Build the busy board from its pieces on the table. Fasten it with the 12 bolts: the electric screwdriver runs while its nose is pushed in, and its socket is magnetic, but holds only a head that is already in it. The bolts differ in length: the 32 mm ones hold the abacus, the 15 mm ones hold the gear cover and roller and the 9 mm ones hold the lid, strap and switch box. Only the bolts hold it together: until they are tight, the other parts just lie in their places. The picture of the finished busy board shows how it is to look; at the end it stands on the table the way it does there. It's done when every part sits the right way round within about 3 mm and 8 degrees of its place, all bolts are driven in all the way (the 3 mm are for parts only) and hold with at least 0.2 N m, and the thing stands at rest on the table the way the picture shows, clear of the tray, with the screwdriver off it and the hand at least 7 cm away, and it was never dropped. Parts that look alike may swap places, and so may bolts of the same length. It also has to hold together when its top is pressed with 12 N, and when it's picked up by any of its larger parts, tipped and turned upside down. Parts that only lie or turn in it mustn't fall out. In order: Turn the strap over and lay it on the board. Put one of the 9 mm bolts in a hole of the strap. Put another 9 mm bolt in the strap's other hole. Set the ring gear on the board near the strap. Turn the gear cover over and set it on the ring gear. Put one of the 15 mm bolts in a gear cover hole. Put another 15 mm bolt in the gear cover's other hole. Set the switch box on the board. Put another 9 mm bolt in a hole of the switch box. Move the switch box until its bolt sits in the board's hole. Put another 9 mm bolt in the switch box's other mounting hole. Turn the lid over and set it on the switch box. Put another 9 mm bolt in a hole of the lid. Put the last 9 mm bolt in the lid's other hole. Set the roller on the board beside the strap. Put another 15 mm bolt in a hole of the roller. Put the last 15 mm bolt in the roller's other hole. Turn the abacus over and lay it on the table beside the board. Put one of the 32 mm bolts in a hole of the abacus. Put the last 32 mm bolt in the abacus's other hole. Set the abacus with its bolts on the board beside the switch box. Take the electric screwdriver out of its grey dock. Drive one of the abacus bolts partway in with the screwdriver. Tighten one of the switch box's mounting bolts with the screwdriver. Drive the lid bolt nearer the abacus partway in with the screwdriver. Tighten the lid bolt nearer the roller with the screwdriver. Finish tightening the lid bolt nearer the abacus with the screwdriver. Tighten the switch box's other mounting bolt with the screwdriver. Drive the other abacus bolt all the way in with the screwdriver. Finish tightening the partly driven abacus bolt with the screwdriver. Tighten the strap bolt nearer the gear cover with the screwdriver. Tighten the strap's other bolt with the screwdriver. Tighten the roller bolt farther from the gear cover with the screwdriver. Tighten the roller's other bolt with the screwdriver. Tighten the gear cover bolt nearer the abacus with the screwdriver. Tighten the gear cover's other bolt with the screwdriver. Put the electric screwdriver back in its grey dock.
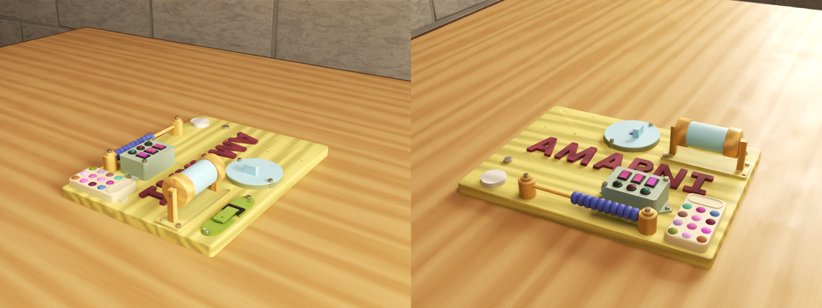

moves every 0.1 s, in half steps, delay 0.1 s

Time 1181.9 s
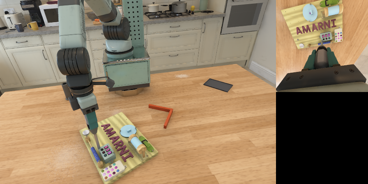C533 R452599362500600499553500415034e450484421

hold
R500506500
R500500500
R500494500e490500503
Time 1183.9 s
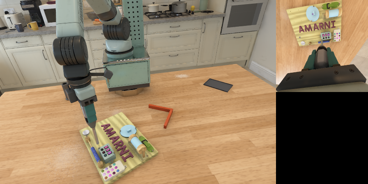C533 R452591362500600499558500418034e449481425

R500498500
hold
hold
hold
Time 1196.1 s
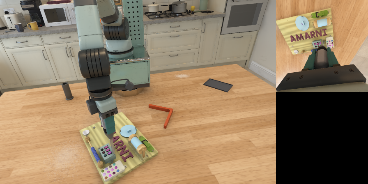C533 R468598355499600499553500415034e458487417

hold
hold
hold
R499508503
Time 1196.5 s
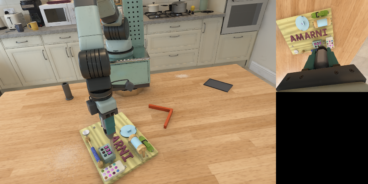C533 R468599355499600500553500415034e458487416

hold
R499506503
hold
hold
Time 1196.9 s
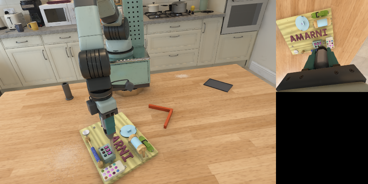C533 R468599355499600499553500415034e458487417

hold
R500508500
hold
hold
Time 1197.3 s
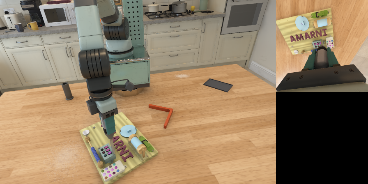C533 R468599355499600499553500415034e458487416

hold
R501508502
hold
hold
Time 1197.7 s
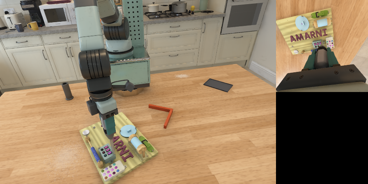C533 R468599355499600499553500415034e458487416

R498508501
hold
hold
hold
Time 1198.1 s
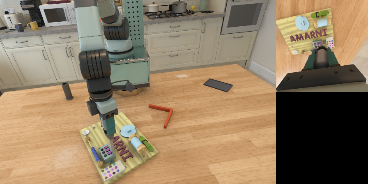C533 R468599355499600500553500415034e458488416

hold
hold
hold
hold
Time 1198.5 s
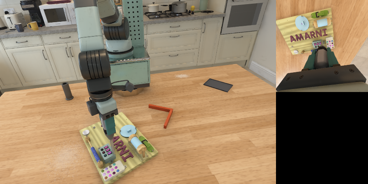C533 R468599355499600500553500415034e458488416

hold
hold
R500506500
hold
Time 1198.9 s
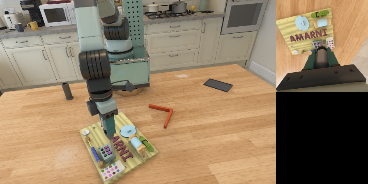C533 R468599355499600500553500415034e458488416

hold
hold
hold
hold
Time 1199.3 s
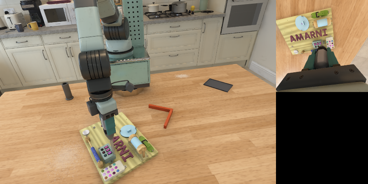C533 R468599355499600500553500415034e458488416

hold
hold
hold
hold
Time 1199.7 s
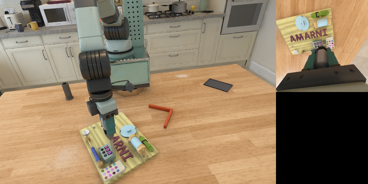C533 R468599355499600500553500415034e458488416

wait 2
R501490502500496500500
R501462502500490500500
R499458503500490500500
R500472500
